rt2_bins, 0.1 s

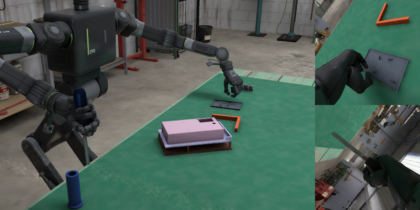R 472 -581 294, 70 -71 -8, 70 71 -12, 0, tips 16 47 122, 23 58 124, 6 53 124, -10 37 76, -22 36 73. L 507 509 36, -5 2 -100, -88 46 5, 3, tips 17 -34 106, 18 -60 108, 6 -43 74, -10 -40 66, -22 -39 59. Base. Camera 1086 -1271 719, -46 81 -37, 87 49 -1

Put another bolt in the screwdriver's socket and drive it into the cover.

0 128 128 128 128 128 128 254 128 128 128 128 128 128 128 128 128 128 128 128 128 128 128 128 129 123 128 128 129 244 128 128 128 128 128 128 128 128 128 128 128 128 128 128 128 128 128 128
